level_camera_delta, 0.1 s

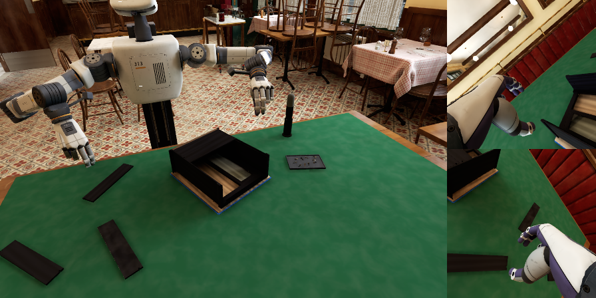R -493 496 730, -14 98 16, 66 21 -72, 57, tips 15 10 124, 24 83 125, 6 83 125, -10 40 66, -21 39 60. L 112 418 875, 3 87 -50, -4 50 87, 70, tips 15 -5 124, 24 -89 125, 6 -89 125, -10 -40 66, -21 -39 60. Base. Camera 1441, -2 55 83, 100 4 0

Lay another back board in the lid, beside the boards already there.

R501500501500500500501t500500500i500500500m500500500r500500499l500500499 L501500501500500500499t500500500i500499500m500500500r500500500l500500499 B499463500
